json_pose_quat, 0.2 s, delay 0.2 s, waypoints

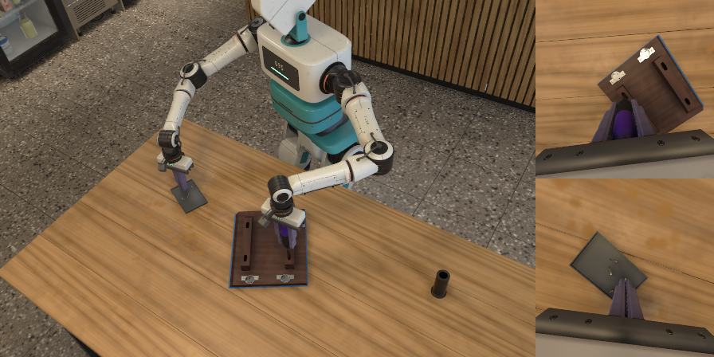R 572 -129 15, 1 0 -100, 47 -88 0, 2. L 468 416 139, -1 0 -100, 38 -92 0, 31. Base. Camera 974 1223 1479, -34 -59 -74, -80 59 -10
{"right": {"position": [0.572, -0.129, 0.015], "rotation": [0.000, 0.970, 0.244, 0.005], "gripper": 0.002}, "left": {"position": [0.468, 0.416, 0.139], "rotation": [0.001, 0.981, 0.194, -0.005], "gripper": 0.031}, "base": [0.000, 0.000, 0.000]}

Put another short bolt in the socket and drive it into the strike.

{"right": {"position": [0.572, -0.129, 0.022], "rotation": [0.001, 0.970, 0.245, 0.004], "gripper": 0.001}, "left": {"position": [0.467, 0.417, 0.139], "rotation": [0.002, 0.982, 0.190, -0.001], "gripper": 0.024}, "base": [0.000, 0.000, 0.001]}
